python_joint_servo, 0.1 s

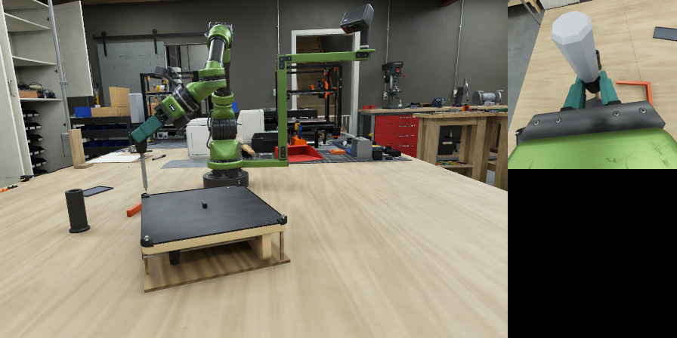R joints -16 14 -13 110 -81 81 -86, 389 -148 236, 8 -82 -57, -100 -10 0, 28. Camera 1141 149 301, -98 -4 -20, -3 100 -3
arm.servo_j([-0.275, 0.243, -0.223, 1.925, -1.414, 1.411, -1.500])
arm.gripper.move(0.028)

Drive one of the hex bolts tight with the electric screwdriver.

arm.servo_j([-0.286, 0.218, -0.222, 1.956, -1.429, 1.426, -1.492])
arm.gripper.move(0.000)
